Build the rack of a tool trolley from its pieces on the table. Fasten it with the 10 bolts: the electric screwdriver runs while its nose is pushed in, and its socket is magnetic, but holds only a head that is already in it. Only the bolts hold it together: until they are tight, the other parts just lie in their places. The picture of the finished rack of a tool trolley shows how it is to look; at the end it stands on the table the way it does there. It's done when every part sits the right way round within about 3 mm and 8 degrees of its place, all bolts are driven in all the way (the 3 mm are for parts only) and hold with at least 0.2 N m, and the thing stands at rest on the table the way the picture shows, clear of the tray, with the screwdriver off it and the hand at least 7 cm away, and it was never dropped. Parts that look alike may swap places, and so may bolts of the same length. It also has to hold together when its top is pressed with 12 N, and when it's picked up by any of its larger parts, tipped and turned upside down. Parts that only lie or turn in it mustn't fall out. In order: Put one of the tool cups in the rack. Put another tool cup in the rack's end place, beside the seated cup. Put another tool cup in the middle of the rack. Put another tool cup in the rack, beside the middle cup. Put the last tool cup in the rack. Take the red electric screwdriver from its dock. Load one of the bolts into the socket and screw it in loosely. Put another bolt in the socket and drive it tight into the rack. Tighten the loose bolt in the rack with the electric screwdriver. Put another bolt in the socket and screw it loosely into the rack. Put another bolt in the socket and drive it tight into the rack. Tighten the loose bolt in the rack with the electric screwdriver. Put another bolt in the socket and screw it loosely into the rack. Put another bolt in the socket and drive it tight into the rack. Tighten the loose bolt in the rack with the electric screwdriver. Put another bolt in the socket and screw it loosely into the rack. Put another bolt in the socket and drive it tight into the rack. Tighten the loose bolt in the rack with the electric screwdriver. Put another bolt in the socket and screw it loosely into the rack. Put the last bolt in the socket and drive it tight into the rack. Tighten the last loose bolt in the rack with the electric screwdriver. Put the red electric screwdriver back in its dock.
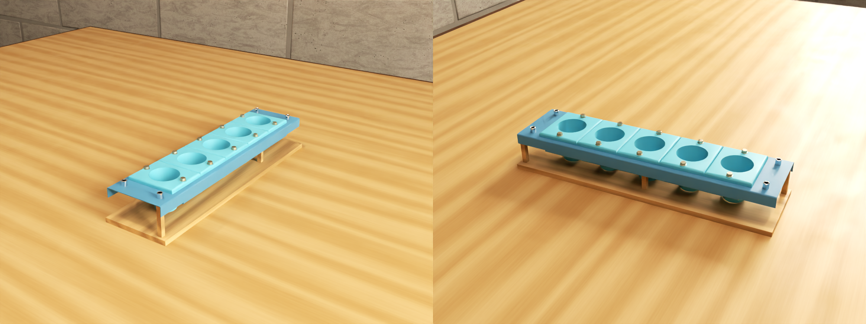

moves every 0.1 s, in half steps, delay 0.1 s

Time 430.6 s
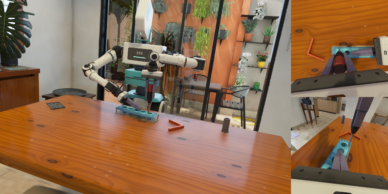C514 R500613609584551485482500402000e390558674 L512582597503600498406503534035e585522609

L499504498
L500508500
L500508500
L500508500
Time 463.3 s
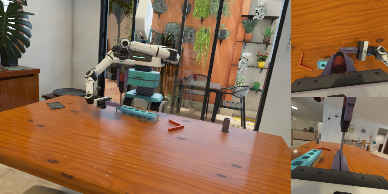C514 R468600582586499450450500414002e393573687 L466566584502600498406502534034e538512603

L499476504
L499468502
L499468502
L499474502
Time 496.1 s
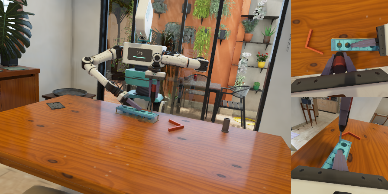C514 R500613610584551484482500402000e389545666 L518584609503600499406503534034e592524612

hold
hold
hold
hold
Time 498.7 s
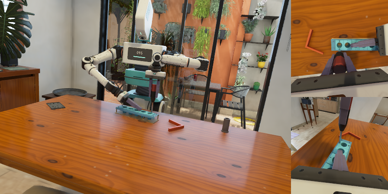C514 R500613610584551484482500402000e390545666 L518584609502600498406503533034e592523612

L491480482
L485488469
L480494460
L478496458
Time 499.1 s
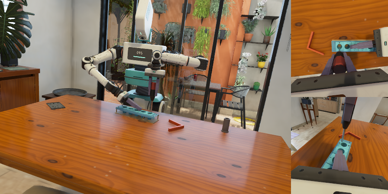C514 R500613610584551484482500402000e390545666 L516580605502600499406503533034e590522611

L483500467
L490502478
L495504489
L496504495
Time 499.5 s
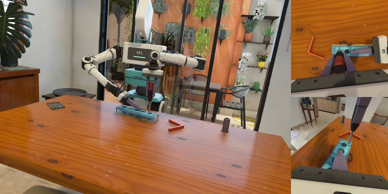C514 R500613610584551484482500402000e390545666 L513580598502600499406503534034e586522609

L499504498
hold
L500502500
L499502498
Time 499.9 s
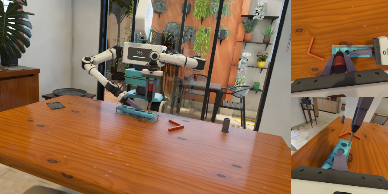C514 R500613610584551484482500402000e390545666 L512581597502600498406503534034e586522609

L499504498
L500504500
L500502500
L500504500
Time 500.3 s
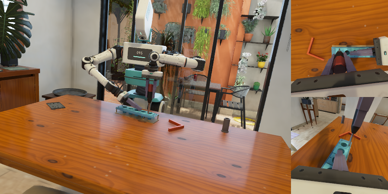C514 R500613610584551484482500402000e390545666 L512582597502600498406503533034e586523609

L500506500
L500508500
L500508500
L500508500
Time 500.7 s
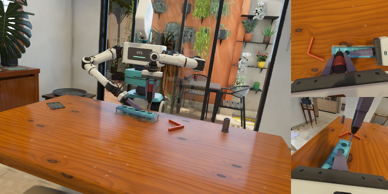C514 R500613610584551484482500402000e390545666 L512582597502600498406503534034e585523609

L500508500
L500508500
hold
hold
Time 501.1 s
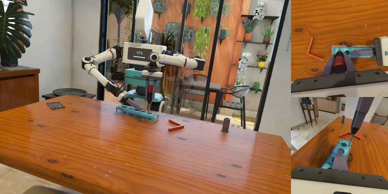C514 R500613610584551484482500402000e390545666 L512583597503600498406503533034e585523609

hold
hold
hold
hold
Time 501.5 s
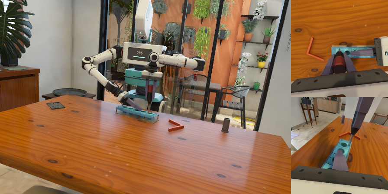C514 R500613610584551484482500402000e390545666 L512583597503600498406503533034e585523609

hold
hold
hold
hold
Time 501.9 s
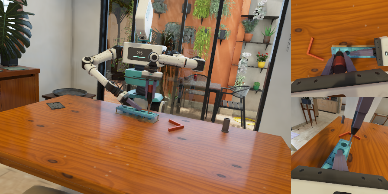C514 R500613610584551484482500402000e390545666 L512583597503600498406503533034e585523609

hold
hold
L500506500
hold
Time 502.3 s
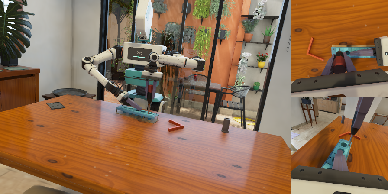C514 R500613610584551484482500402000e390545666 L512583597503600498406503533034e585523609

hold
hold
L500508500
hold
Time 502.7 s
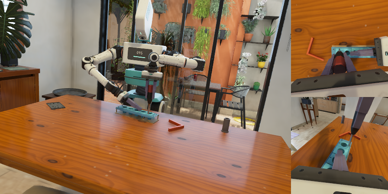C514 R500613610584551484482500402000e390545666 L512583597503600498406503533034e585523609

hold
hold
hold
hold
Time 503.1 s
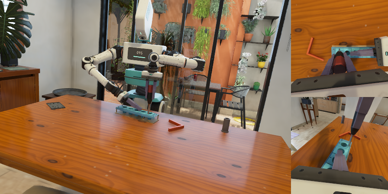C514 R500613610584551484482500402000e390545666 L512584597503600498406503533034e585523609

hold
hold
hold
L500508500
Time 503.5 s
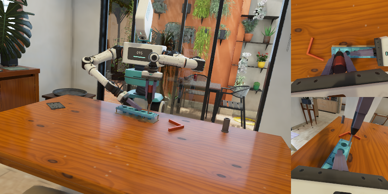C514 R500613610584551484482500402000e390545666 L512584597503600498406503533034e585523609

hold
hold
hold
hold
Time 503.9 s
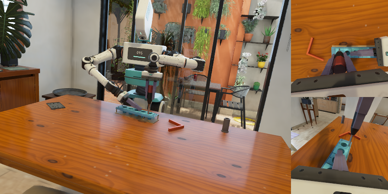C514 R500613610584551484482500402000e390545666 L512584597503600498406503533034e585524609

hold
hold
hold
hold
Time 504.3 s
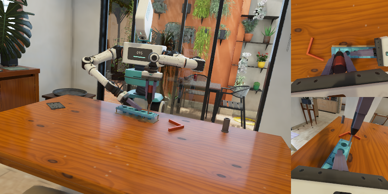C514 R500613610584551484482500402000e390545666 L512584597503600498406503533034e585524609

hold
hold
L500506500
hold
